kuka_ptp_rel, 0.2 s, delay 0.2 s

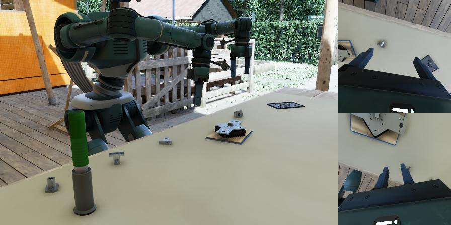R joints 98 5 -103 84 -83 88 33, 444 13 127, 2 -17 -98, 70 -70 14, 33. L joints 106 78 -100 109 -85 94 -149, 396 392 183, 0 0 -100, 0 100 0, 110. Torso joints 332. Base. Camera 1084 -836 379, -65 71 -26, 74 67 -1

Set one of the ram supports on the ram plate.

R: PTP_REL {A1 0.47, A2 0.42, A3 -1.70, A4 2.29, A5 -1.35, A6 2.29, A7 -12.18}
